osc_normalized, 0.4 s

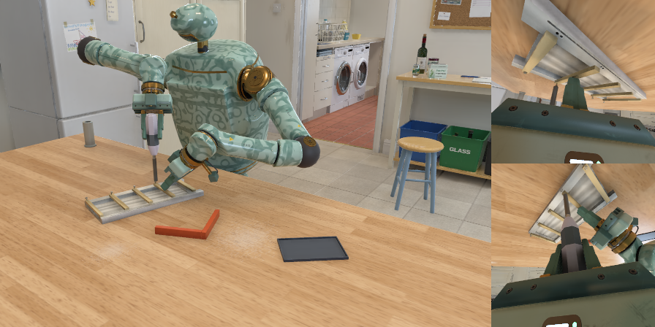R 493 102 940, 40 33 -85, -63 77 0, 33. L 503 158 798, 15 -65 -74, 97 23 0, 0. Base. Camera 1323 1032 1286, -77 -55 -33, -58 81 1

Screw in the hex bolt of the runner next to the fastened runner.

[-0.006, -0.023, 0.001, 0.001, -0.004, 0.013, 0.58, 0.000, 0.000, 0.000, 0.000, 0.000, 0.000, 1.00, 0.000, 0.000, 0.000]
